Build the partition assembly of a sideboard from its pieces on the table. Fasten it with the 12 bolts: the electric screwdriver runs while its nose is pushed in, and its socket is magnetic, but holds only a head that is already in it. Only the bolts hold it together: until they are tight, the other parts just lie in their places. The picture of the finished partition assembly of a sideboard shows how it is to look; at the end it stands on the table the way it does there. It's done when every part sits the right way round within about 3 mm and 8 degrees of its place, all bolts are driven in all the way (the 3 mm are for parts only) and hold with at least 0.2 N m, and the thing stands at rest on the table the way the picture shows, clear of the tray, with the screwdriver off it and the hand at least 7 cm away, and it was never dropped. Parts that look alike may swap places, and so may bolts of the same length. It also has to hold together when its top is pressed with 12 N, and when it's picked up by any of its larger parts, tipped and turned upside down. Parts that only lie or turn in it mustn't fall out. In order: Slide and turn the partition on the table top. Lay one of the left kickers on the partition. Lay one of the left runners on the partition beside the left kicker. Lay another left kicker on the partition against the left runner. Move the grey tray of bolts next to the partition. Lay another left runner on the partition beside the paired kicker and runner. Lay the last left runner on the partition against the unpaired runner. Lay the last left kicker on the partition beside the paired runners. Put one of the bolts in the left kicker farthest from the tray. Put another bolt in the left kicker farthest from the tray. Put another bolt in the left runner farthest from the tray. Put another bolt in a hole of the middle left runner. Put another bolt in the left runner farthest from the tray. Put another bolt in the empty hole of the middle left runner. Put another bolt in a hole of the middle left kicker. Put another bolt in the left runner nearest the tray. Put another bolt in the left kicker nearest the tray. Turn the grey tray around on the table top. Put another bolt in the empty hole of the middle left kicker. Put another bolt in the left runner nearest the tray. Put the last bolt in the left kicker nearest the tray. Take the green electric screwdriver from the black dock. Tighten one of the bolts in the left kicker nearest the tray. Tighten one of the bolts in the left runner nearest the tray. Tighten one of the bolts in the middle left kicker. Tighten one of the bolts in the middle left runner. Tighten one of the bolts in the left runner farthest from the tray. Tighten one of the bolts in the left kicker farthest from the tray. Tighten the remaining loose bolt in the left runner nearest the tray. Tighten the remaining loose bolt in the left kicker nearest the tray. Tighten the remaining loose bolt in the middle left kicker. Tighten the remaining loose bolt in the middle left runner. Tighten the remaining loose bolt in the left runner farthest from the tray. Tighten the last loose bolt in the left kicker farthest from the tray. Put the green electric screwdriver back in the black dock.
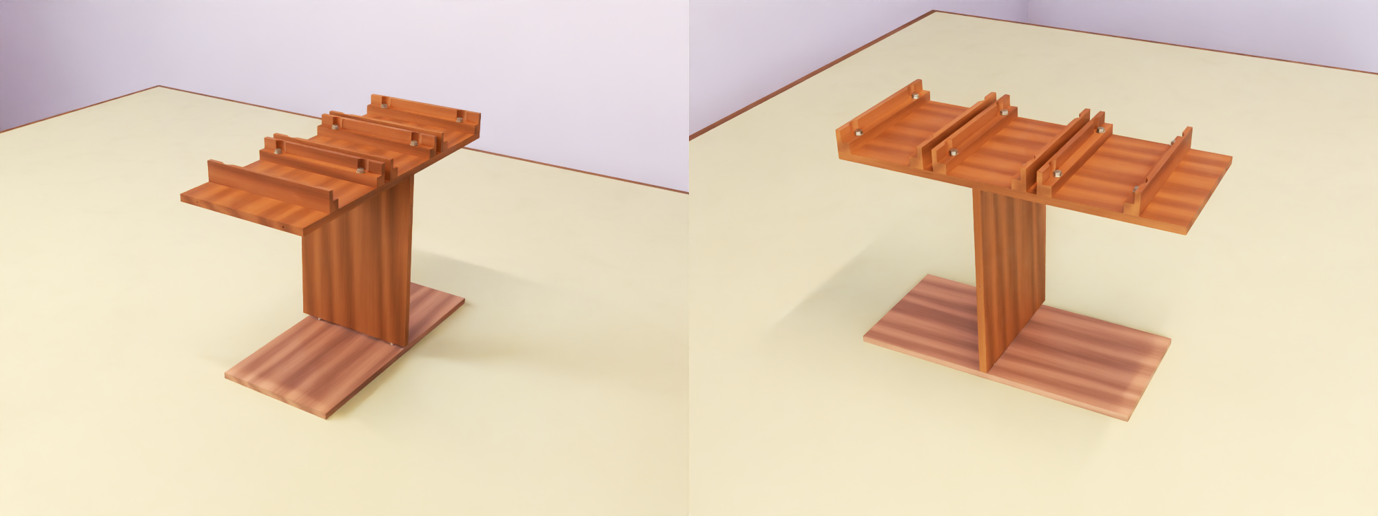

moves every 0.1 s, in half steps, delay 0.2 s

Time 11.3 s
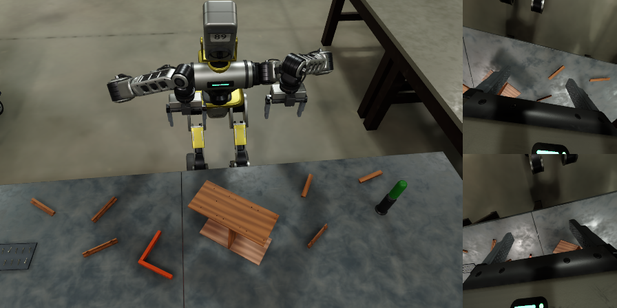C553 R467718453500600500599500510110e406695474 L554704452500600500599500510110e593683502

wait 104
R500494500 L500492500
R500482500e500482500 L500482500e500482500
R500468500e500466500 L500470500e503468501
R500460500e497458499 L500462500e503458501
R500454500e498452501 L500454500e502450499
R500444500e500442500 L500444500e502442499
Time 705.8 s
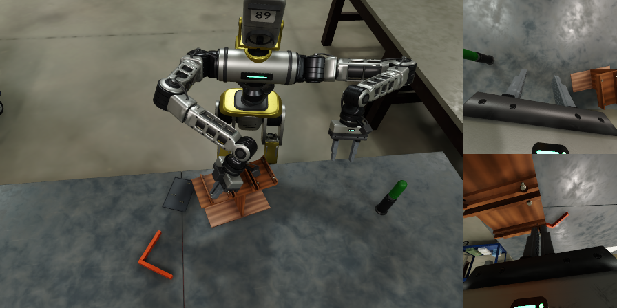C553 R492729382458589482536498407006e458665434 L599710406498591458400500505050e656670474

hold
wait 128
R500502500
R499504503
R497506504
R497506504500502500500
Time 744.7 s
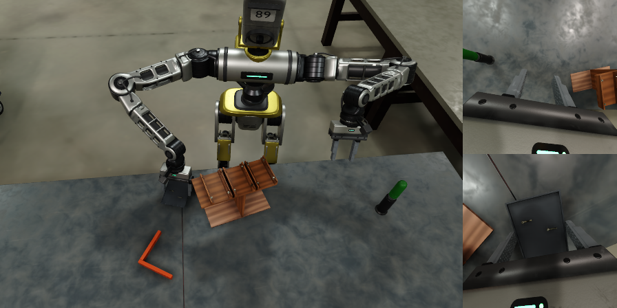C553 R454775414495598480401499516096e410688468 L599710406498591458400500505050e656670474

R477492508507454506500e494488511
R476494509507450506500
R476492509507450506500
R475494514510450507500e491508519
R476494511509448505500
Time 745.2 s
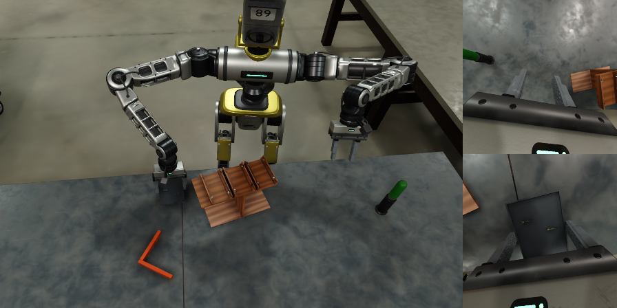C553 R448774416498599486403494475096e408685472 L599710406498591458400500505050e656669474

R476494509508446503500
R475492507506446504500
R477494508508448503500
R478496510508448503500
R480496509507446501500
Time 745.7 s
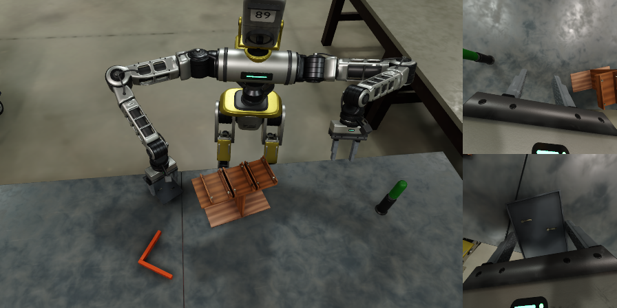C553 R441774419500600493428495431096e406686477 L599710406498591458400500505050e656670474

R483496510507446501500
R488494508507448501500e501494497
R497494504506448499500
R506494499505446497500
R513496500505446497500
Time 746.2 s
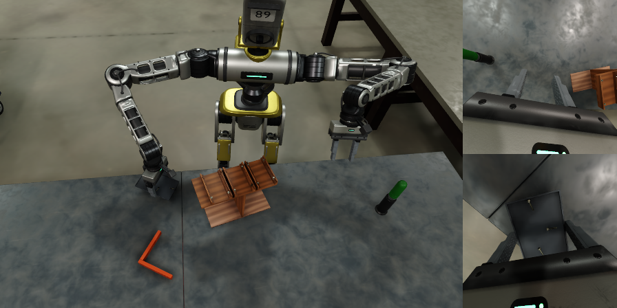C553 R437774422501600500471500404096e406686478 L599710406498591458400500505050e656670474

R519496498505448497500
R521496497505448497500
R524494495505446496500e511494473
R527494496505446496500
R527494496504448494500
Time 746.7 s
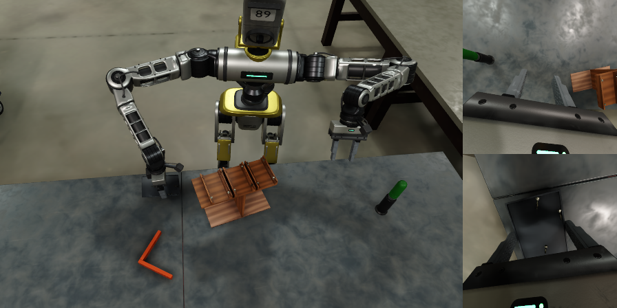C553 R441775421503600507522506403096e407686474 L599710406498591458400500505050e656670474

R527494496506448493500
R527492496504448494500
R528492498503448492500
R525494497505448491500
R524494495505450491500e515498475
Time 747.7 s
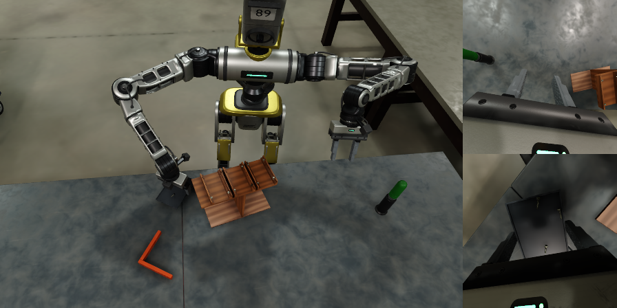C553 R455776419506598519591502460096e414687461 L599710406498591458400500505050e656669474

R505518497
R504514498500498500500
R500510500
R500506500
R500502500
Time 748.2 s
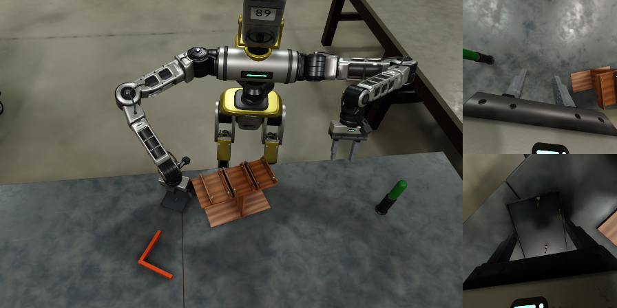C553 R456781419506598520595500468096e417690458 L599710406498591458400500505050e656669474

hold
hold
hold
R500504500500500500514
hold
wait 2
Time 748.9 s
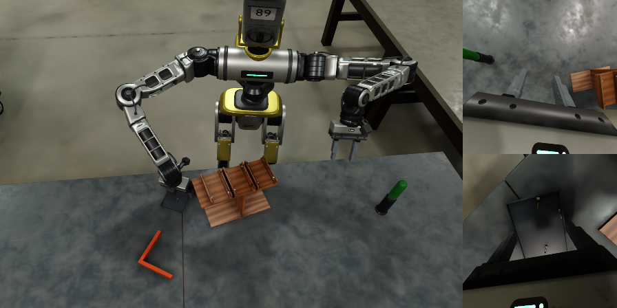C553 R457782418507598520595500468109e417691458 L599710406498591458400500505050e656669474

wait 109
R499492503
R499472503
R512458501496500502500
R534464506486496504500
R557480513478492506500
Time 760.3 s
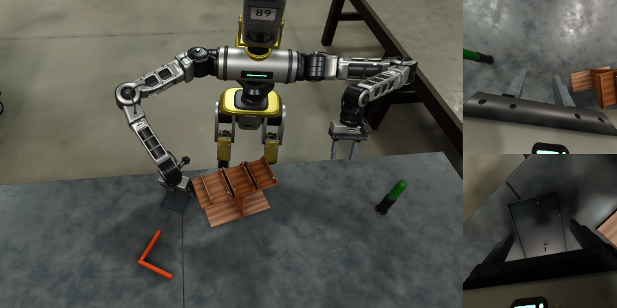C553 R456780419507598520595500468110e416689458 L599710406498591458400500505050e656669474

R568502519475492507500
R561516518479494507460
R539524513488496503460
R518526505496498500460
R506522504500500500460
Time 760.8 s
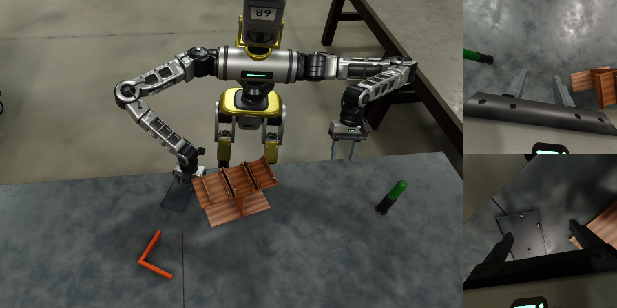C553 R470776422500600502596500473101e418688457 L599710406498591458400500505050e656669474

R501514502500498500460
R496508502500494500468
R493506503500486500500
R491502504500476500500
R491500504500470500500e497490504
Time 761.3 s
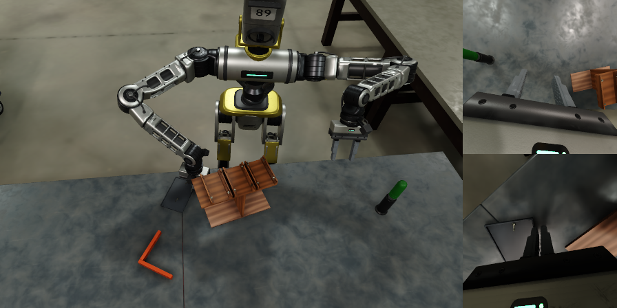C553 R472781423500600500597500475000e419690455 L599710406498591458400500505050e656669474

R491502504500466500500
R490502502500466500500
R488502503500466500500
R487502501500466500500
R487502501500466500500
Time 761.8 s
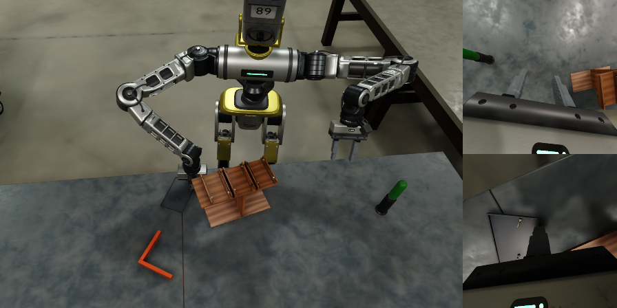C553 R470781424500600500600500503000e418688456 L599710406498591458400500505050e656668474

R487502500501464502500
R486502498501462502500
R488502497500462500500
R489502494500464500500
R490500493501464502500
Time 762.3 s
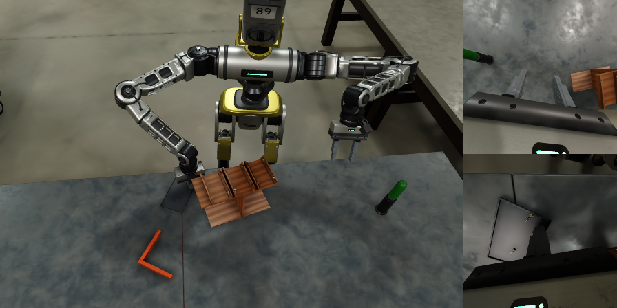C553 R467781424500600500593500537000e417688458 L599710406498591458400500505050e656668474

R489500492499466503500
R495498494498474501500
R499496498500488500500
R500490500
R502480499500506500500
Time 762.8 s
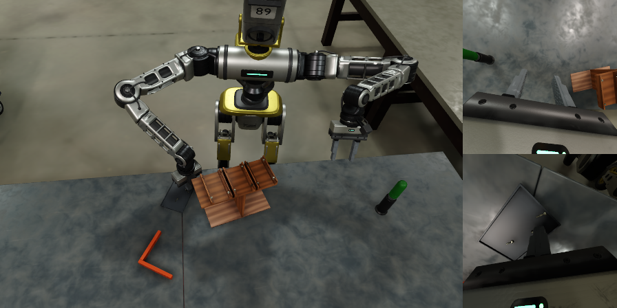C553 R465781422499600500577501564000e416687458 L599710406498591458400500505050e656668474

R504472498500508500500
R503472501500506500500
R501480502
hold
hold
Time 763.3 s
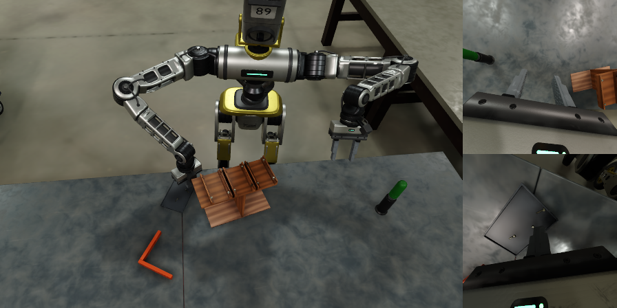C553 R465776422500600500579500562000e415685460 L599710406498591458400500505050e656668474

hold
R500500500
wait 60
R500500500500512500500
R498502501500532500500
R498504501500554500500
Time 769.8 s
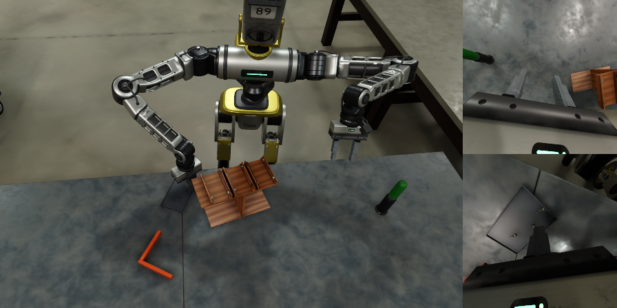C553 R465775422500600500580500561000e415684460 L599710406498591458400500505050e656668474

R498504501500572500500
R499504503500584500500
R499506503500588500500
R501504502500590500500e498504501
R501504502500590500500 Le500500500
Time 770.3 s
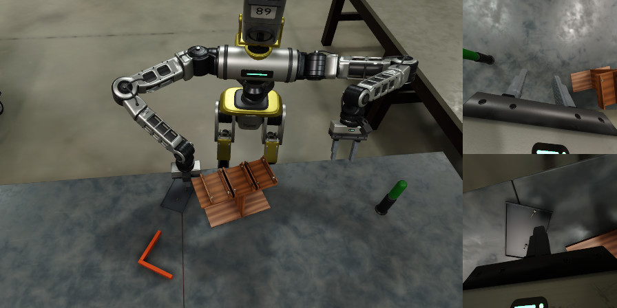C553 R465776423500600500600500503000e414686461 L599710406498591458400500505050e656668474

R501504502500586500500
R501508502500584500500
R499514503500568500500
R498518501498542501500
R500520500498520501500
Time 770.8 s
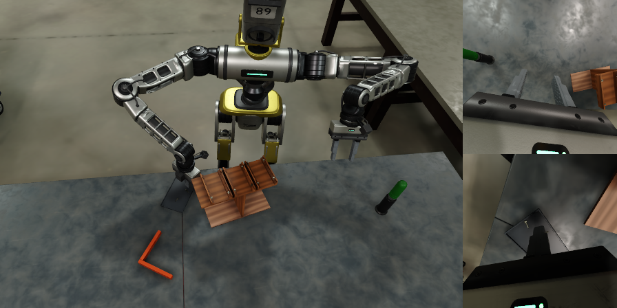C553 R465777423500600501571500430000e415687461 L599710406498591458400500505050e656668474

R501514502
R497506499500496500500
R495504498500486500500
R492504497500480500500
R489500496500476500500
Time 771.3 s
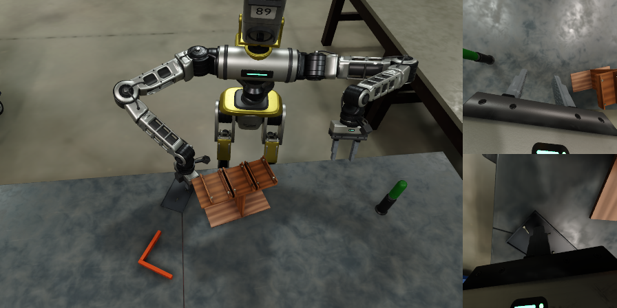C553 R465781423499600500563500422000e415690461 L599710406498591458400500505050e656668474

R490498493502476499500
R492498493500476500500
R493498494500480500500
R494496496500490500500
R499494498
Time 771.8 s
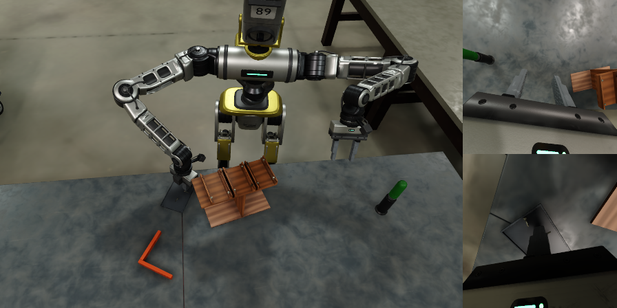C553 R462781422500600500578500438000e414689461 L599710406498591458400500505050e656668474

R503488501500504500500
R510484513500508500500
R522486532500508500500
R524496537500506500500
R519512526500504500500
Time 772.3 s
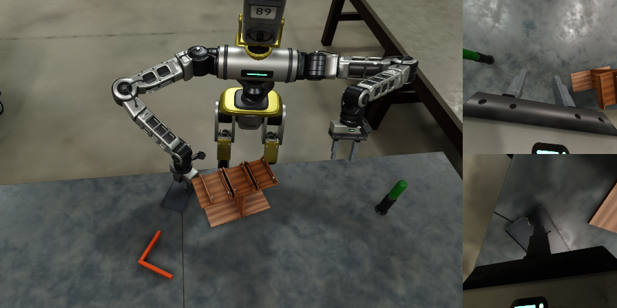C553 R463778424500600500578500437000e414688462 L599710406498591458400500505050e656668474

R511520515
R505516506
R499508503500496500500
R495504504500488500500
R494502507500478500500
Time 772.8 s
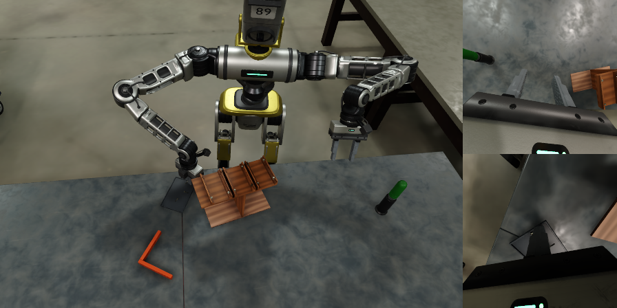C553 R467781429500600500576500435000e414690462 L599710406498591458400500505050e656668474

R492502511500470500500
R490502511500468500500
R489502510500466500500
R487502510500464500500
R486502509501464502500
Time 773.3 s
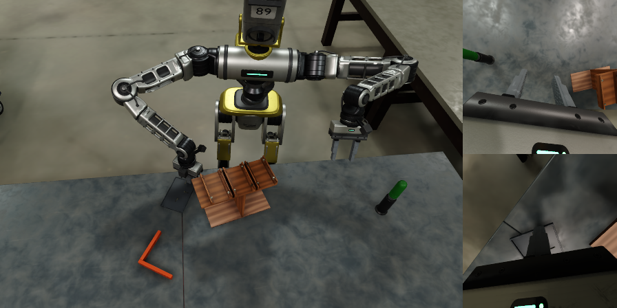C553 R465781431500600499590500456000e413689464 L599710406498591458400500505050e656668474

R486500507501464502500
R485500505500464500500
R486500504500464500500
R488500503500464500500
R487500500500464500500
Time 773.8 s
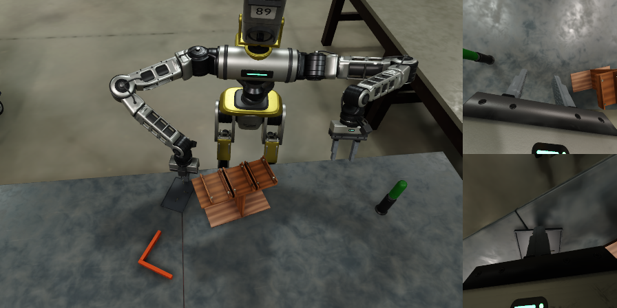C553 R461781433500600500599500489000e411688467 L599710406498591458400500505050e656668474

R486500498500464500500
R487500495500462500500
R487498495500462500500
R487498495500462500500
R487500495500460500500
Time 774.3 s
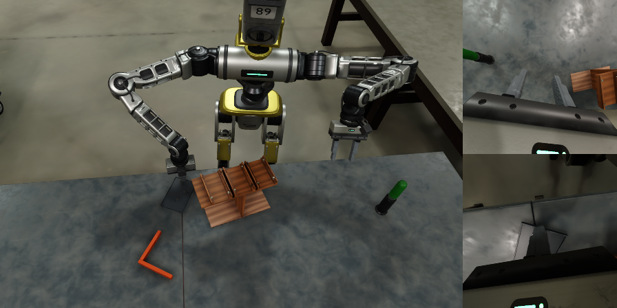C553 R458781433500600500597500524000e409687469 L599710406498591458400500505050e656668474

R489500494500464500500
R492500493500472500500
R496496495500484500500
R500492500500496500500
R501486497500512500500
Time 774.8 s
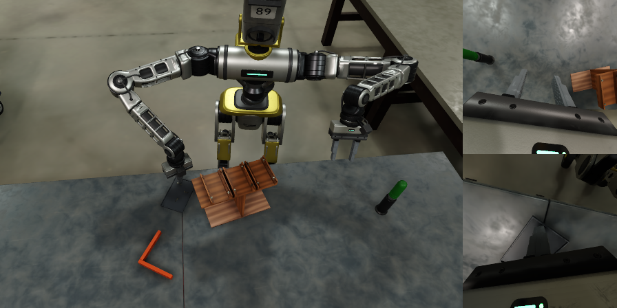C553 R455781431500600500585500553000e409687471 L599710406498591458400500505050e656668474

R503482488501530502500
R504484471501550502500
R507490455500570500500
R510496445500584500500
R510500440500588500500
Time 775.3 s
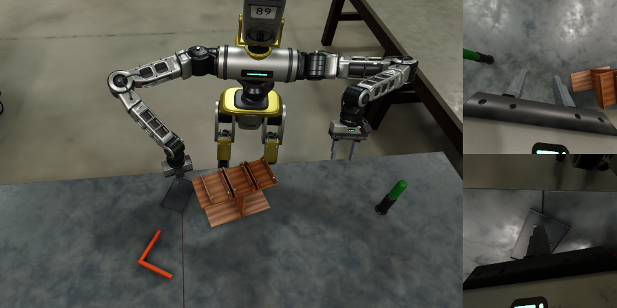C553 R456777427500600500596500528000e409686470 L599710406498591458400500505050e656668474

R509500438500588500500
R508500441500586500500
R505506454498568501500
R503514472498542501500
R502516486499520498500e509502487
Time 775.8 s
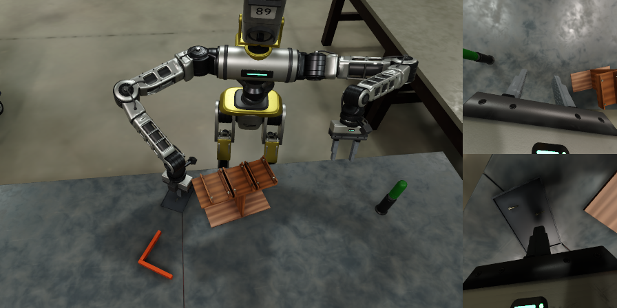C553 R458777411500600501586501450000e416688460 L599710406498591458400500505050e656668474

R502514495 Le500500500
R499508498498496501500e502502499
R496506506498488501500
R493508510500480500500
R491502509500474500500
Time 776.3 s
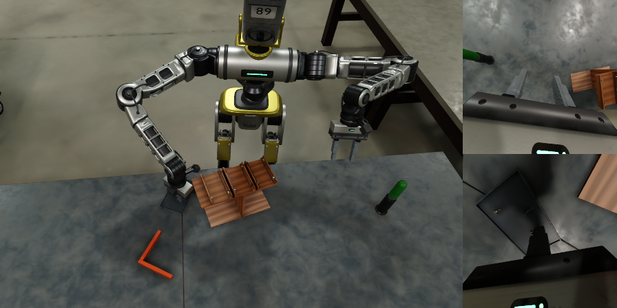C553 R458780408500600500580500440000e418689456 L599710406498591458400500505050e656668474

R489500510500470500500
R489500510500466500500
R489500510500466500500
R488500508500466500500
R486500504500466500500
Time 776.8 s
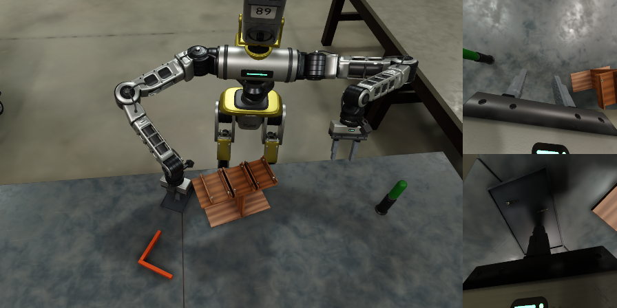C553 R456781411500600500593500464000e416690459 L599710406498591458400500505050e656668474

R487500501500466500500
R487500501500466500500
R487500500500466500500
R487500500500466500500
R487500500500466500500
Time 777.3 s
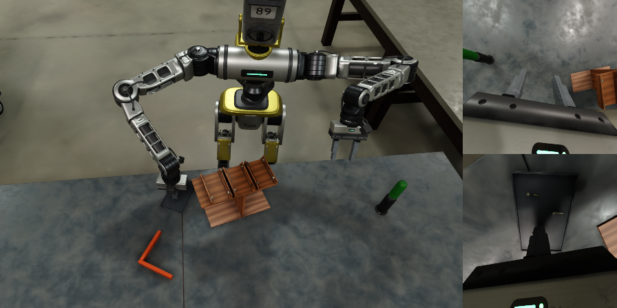C553 R452781412500600500600500496000e415689461 L599710406498591458400500505050e656668474

R488500497500466500500
R489500494500464500500
R491500495500472500500
hold
hold
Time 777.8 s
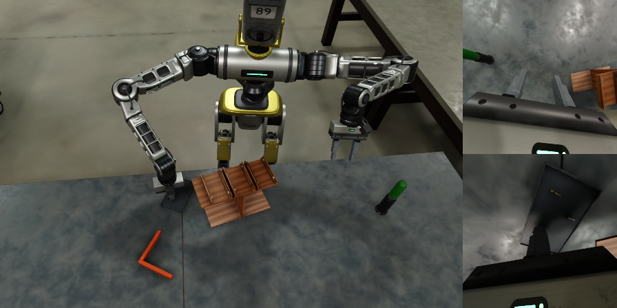C553 R449781411500600500596500529000e414689462 L599710406498591458400500505050e656668474

hold
hold
hold
R500500500500496500500e502494495
R496500497500484500500
R491498495500476500500
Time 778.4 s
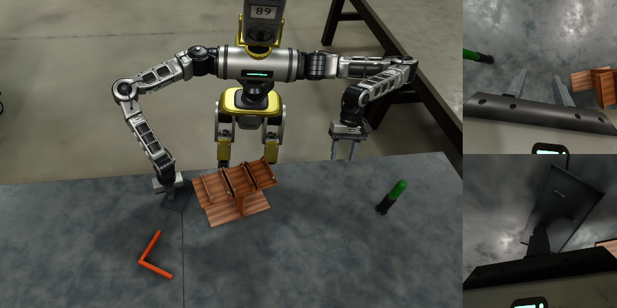C553 R448781411500600500595500531000e414689462 L599710406498591458400500505050e656668474

R492496497
R498492501
R501480502500502500500
R503472501501504502500
R503472501500504500500
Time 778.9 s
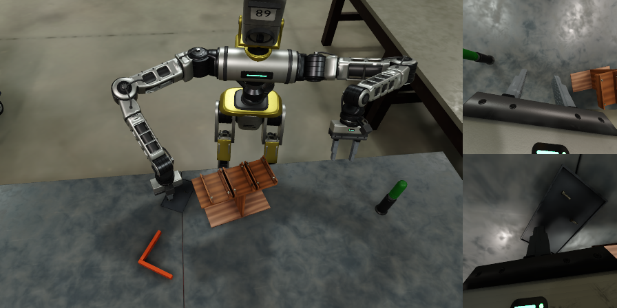C553 R447780411500600500591500542000e413688463 L599710406498591458400500505050e656669474

R504480503500504500500
R501490502
hold
hold
hold
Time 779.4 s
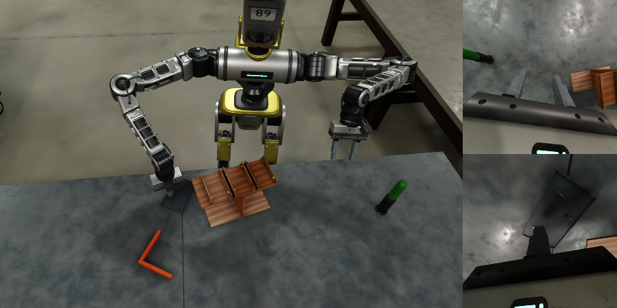C553 R448774411500600500592500539000e412686464 L599710406498591458400500505050e656669474

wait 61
R500500500499504498526
R500500500500510496500
R503500501498522492500
R507500501497538484500
R510500502498552477500
R512502501500564471500
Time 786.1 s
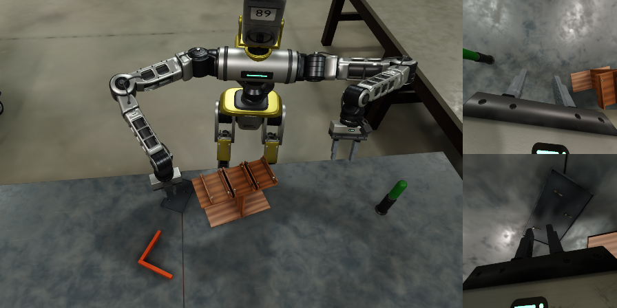C553 R448774411503600499595497531026e412686465 L599710406498591458400500505050e656669474

R512502501502570471500
R512500501505570469500
R514498502508570465500
R512500503514568463500
R512500503517566461500e491504524
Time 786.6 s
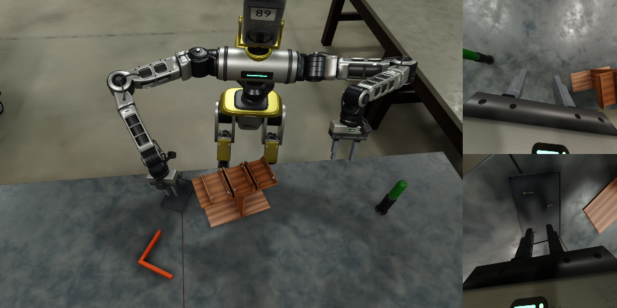C553 R451774412526596491592473473026e408689474 L599710406498591458400500505050e656669474

R512500501520564462500
R512500503523562460500
R511500506527560459500
R511498504529558458500
R512496503531556457500
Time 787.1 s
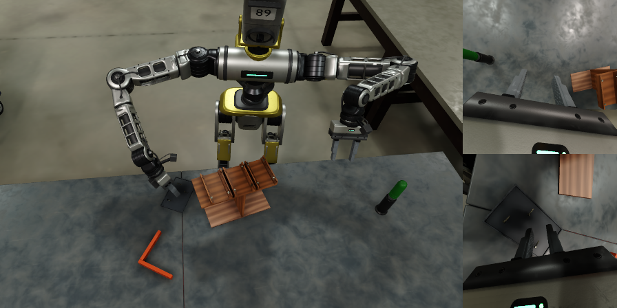C553 R455774412551584482543457421026e405691480 L599710406498591458400500505050e656669474

R512496503535552457500
R511498506537548456500
R516498510532542461500
R518502516526530470500
R522504518517520479500
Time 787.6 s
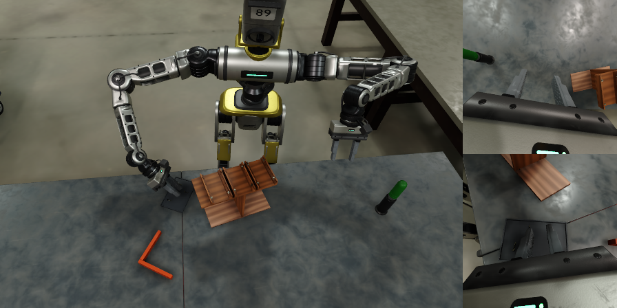C553 R458774413571566474482481403026e405695484 L599710406498591458400500505050e656669474

R518506516510510489500
R512506512
hold
R502502504500500500500
hold
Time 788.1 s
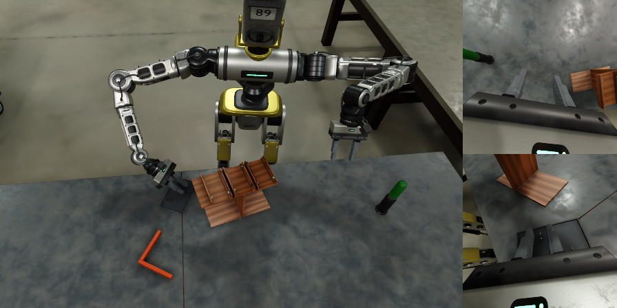C553 R463775417576558471464500407026e404696486 L599710406498591458400500505050e656669474

hold
R499500498
hold
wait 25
R500502500500500500487
R500504500500498500500
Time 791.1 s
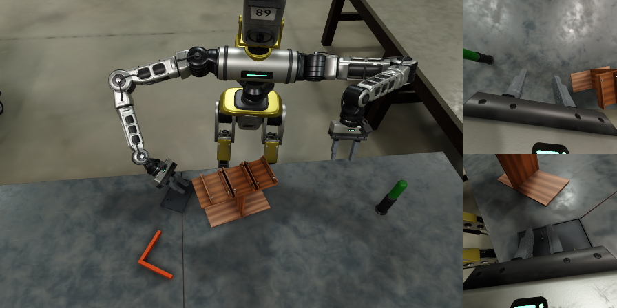C553 R463775418576558471464500407026e404696486 L599710406498591458400500505050e656669474

R500508500500496500500
R497514499500494500500
R497518499499494498500
R500518500e504506485
R501514502
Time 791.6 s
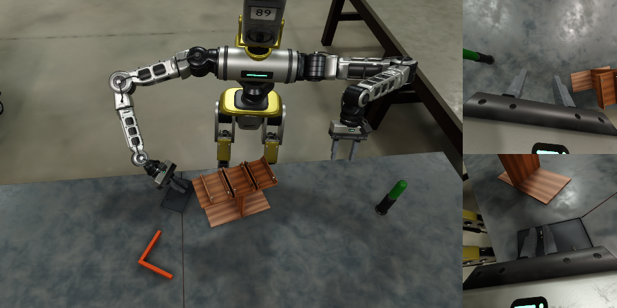C553 R463777418577558473467500406013e405698485 L599710406498591458400500505050e656669474

R502508499
R500506500
hold
R498504501501500502500
R500504500501500502487
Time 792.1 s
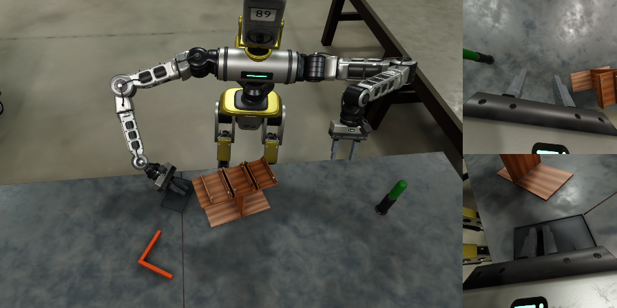C553 R463780417578557474468500405013e406699482 L599710406498591458400500505050e656670474

hold
hold
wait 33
R501500502
R501492502
R502476499499498503500
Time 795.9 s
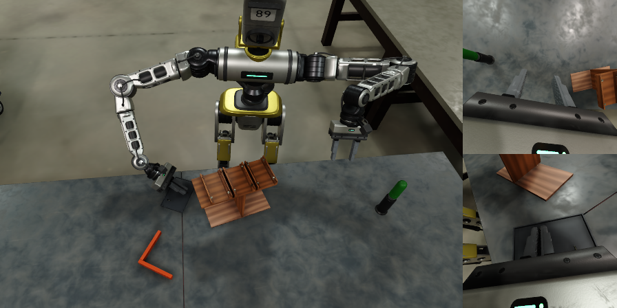C553 R463780417578557474468500405006e406699482 L599710406498591458400500505050e656670474

R505454497497498508500
R508438498494498516500
R511424499492496526500
R515414500492492535500
R518412500490492540500
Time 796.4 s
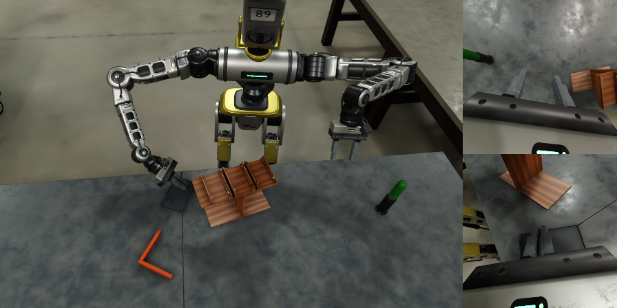C553 R464769417573563473470494405006e404693486 L599710406498591458400500505050e656670474

R517412499490492544500
R514410496490490544500
R510408493493490545500
R513412490494490545500e511460453
R517416490497488546500
